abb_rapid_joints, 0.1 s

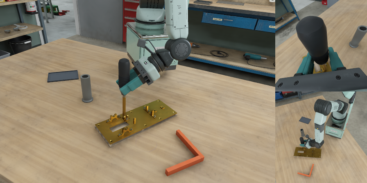R joints -75 52 8 115 -92 62 -17, 251 386 153, 84 0 -54, 1 -100 2, 41. Camera 400 960 506, -28 -80 -53, -95 31 4
MoveAbsJ [-74.7,51.6,8.1,115.2,-92.3,62.2,-17.4], vmax, fine, tool0;
g_MoveTo 41.4;

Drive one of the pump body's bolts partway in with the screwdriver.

MoveAbsJ [-74.7,52.1,7.9,115.2,-92.7,62.1,-16.8], vmax, fine, tool0;
g_MoveTo 1.4;
